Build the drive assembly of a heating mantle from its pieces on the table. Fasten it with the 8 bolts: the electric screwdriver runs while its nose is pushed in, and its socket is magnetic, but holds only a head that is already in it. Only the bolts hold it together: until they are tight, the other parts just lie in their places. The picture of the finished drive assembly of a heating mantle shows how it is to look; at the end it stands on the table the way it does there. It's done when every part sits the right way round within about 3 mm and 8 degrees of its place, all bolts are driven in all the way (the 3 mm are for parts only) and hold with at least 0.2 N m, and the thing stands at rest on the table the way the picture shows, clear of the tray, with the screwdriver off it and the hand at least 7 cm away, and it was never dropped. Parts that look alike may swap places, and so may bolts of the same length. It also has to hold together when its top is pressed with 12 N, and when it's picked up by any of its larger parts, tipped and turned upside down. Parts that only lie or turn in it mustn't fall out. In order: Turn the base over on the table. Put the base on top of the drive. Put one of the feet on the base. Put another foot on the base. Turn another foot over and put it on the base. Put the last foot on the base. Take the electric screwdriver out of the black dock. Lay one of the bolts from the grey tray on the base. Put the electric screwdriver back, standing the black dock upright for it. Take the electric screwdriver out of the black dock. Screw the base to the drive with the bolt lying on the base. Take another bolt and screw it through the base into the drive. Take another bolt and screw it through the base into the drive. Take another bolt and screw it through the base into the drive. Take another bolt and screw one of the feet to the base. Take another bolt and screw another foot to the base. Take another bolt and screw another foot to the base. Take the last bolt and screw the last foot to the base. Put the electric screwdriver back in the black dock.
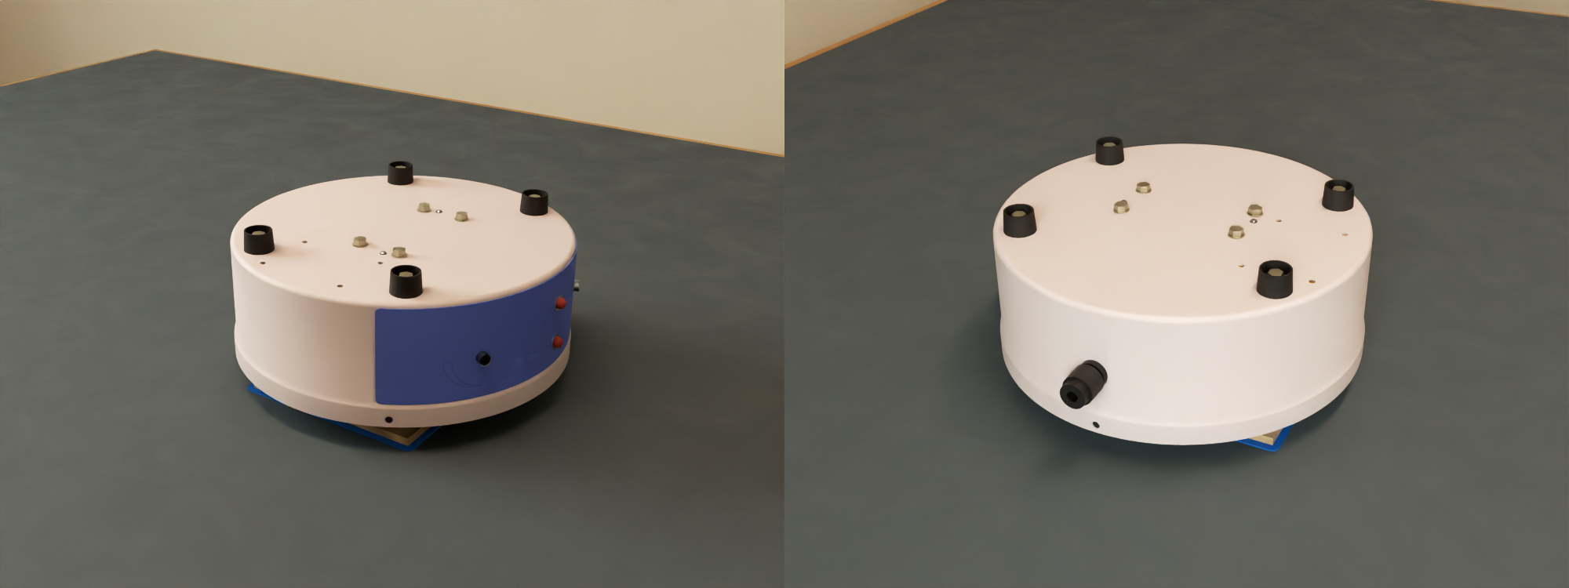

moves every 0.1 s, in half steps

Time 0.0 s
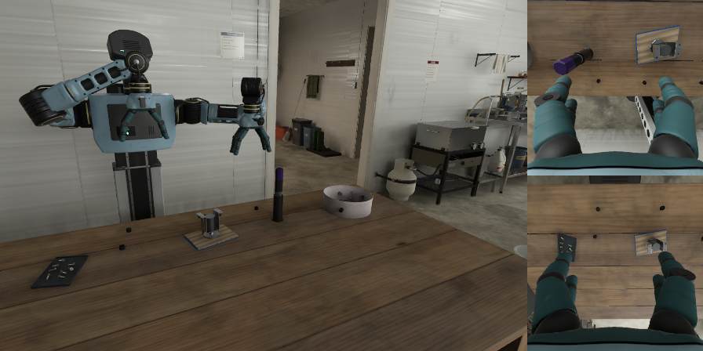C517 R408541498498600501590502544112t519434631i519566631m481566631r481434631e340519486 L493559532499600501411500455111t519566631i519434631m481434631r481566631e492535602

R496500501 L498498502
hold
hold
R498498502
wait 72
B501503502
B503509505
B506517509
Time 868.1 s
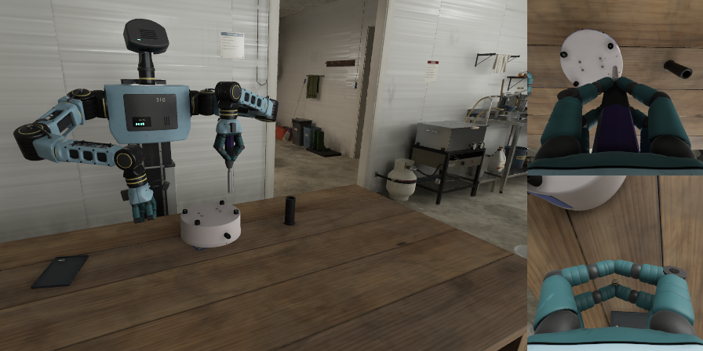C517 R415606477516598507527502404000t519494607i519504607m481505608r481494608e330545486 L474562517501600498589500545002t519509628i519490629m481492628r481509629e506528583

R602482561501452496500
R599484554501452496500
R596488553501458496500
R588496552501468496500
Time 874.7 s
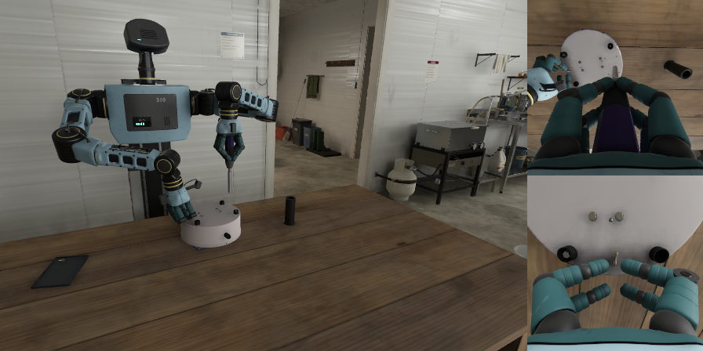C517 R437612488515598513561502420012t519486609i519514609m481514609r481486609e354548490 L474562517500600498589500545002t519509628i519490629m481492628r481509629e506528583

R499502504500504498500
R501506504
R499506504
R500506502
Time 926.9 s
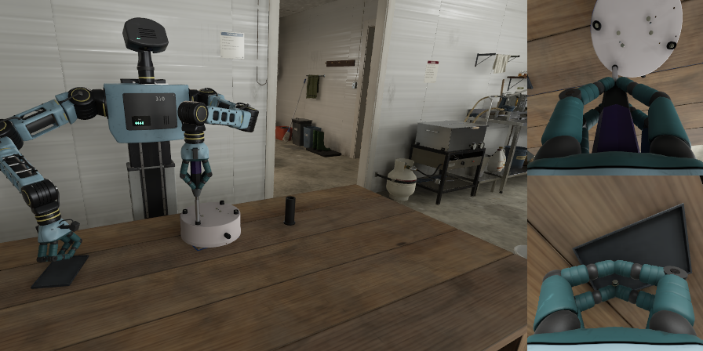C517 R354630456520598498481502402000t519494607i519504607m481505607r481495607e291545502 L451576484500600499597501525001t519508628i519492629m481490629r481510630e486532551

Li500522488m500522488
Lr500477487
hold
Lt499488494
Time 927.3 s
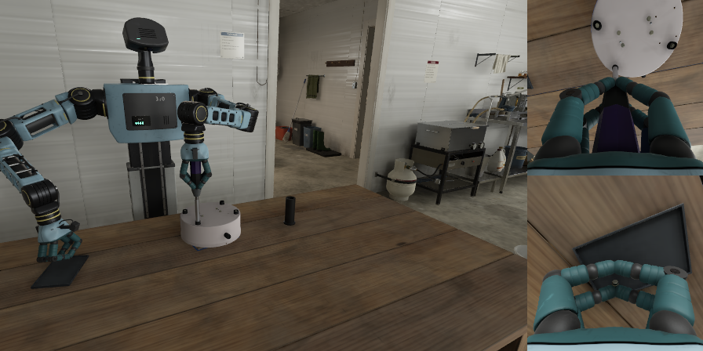C517 R354630456520598498481502402000t519494607i519504607m481505607r481495607e291545502 L451576484500600499597501525000t519508628i519492629m481491629r481510630e485532551

hold
hold
hold
hold
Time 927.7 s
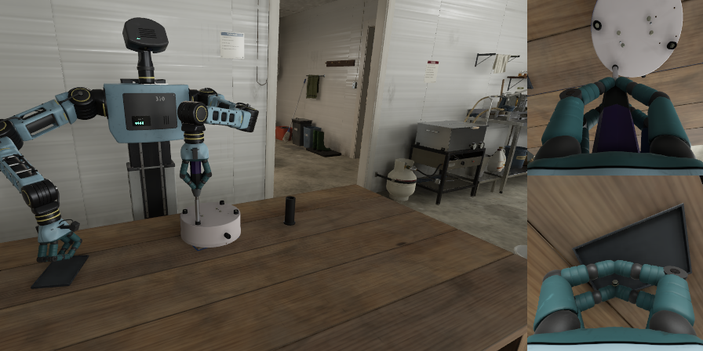C517 R354630456520598498481502402000t519494607i519504607m481505607r481495607e291545502 L451576484500600499597501525000t519508628i519492629m481491629r481510630e485532551

hold
hold
hold
hold
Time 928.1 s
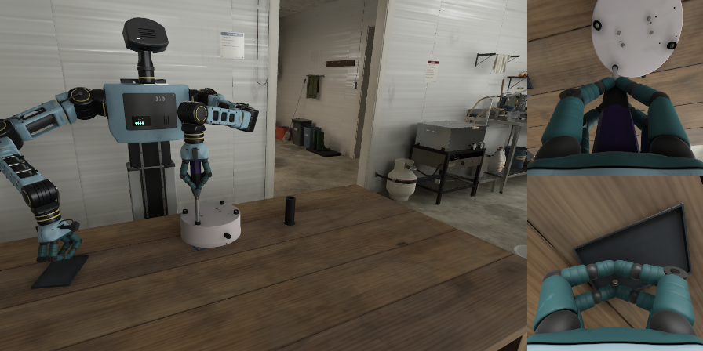C517 R354630456520598498481502402000t519494607i519504607m481505607r481495607e291545502 L451576484500600499597501525000t519508628i519492629m481491629r481510630e485532551

hold
hold
hold
hold
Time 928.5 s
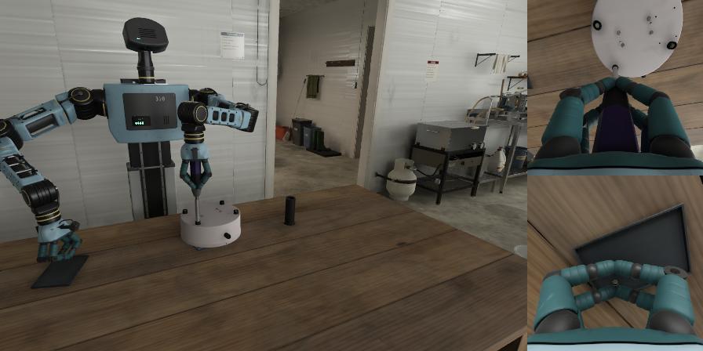C517 R354630456520598498481502402000t519494607i519504607m481505607r481495607e291545502 L451576484500600499597501525000t519508628i519492629m481491629r481510630e485532551

hold
hold
hold
hold
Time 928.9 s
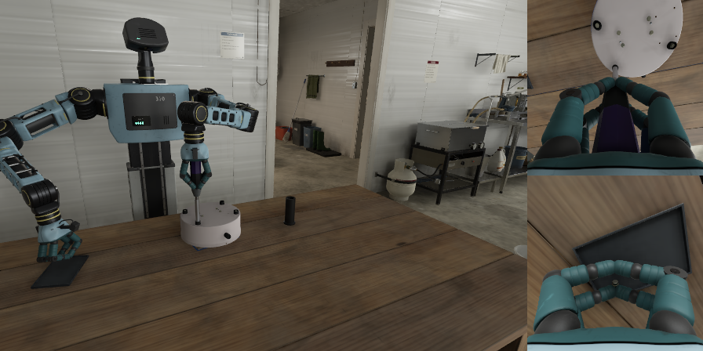C517 R354630456520598498481502402000t519494607i519504607m481505607r481495607e291545502 L451576484500600499597501525000t519508628i519492629m481491629r481510630e485532551

hold
hold
hold
hold
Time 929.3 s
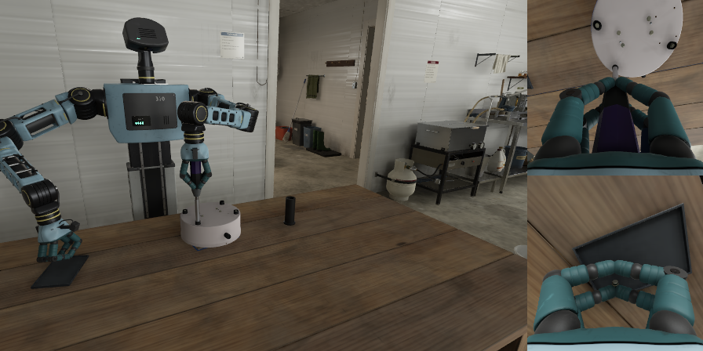C517 R354630456520598498481502402000t519494607i519504607m481505607r481495607e291545502 L451576484500600499597501525000t519508628i519492629m481491629r481510630e485532551

hold
hold
hold
hold
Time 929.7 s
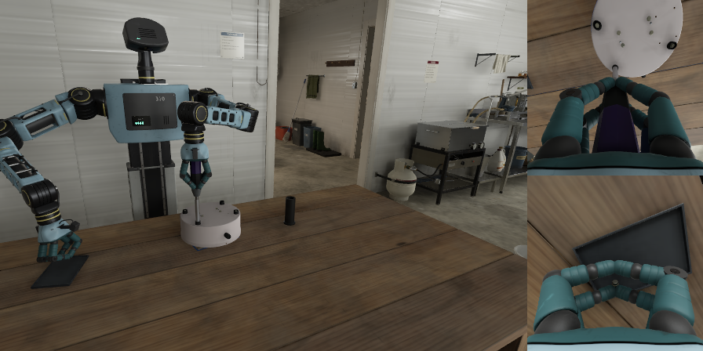C517 R354630456520598498481502402000t519494607i519504607m481505607r481495607e291545502 L451576484500600499597501525000t519508628i519492629m481491629r481510630e485532551

hold
hold
hold
hold
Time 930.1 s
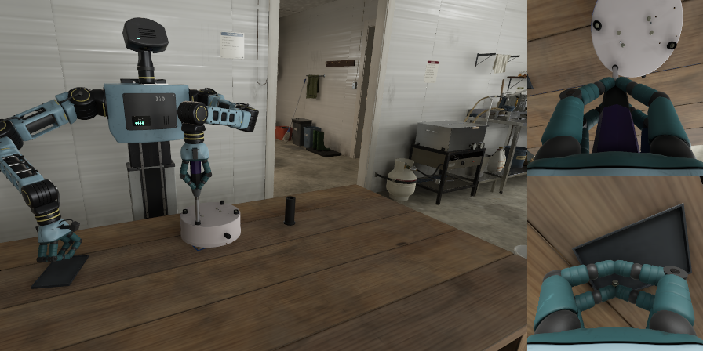C517 R354630456520598498481502402000t519494607i519504607m481505607r481495607e291545502 L451576484500600499597501525000t519508628i519492629m481491629r481510630e485532551

hold
hold
R505496505 L501492504
R517486509500496500500 L501476504
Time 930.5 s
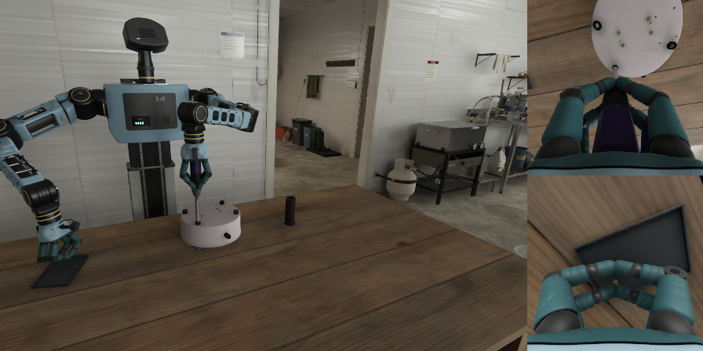C517 R355630456520598498481502402000t519494607i519504607m481505607r481495607e291545502 L451576484500600499597501525000t519508628i519492629m481491629r481510630e486532551

R536474515500492500500 L506460511t499488495
R558456526500486502500 L517454528500496500500
R575446535500482502500 L530462547500492500500
R587440544500478502500 L543472563500488502500i500522488m500522488r500476487e549490550
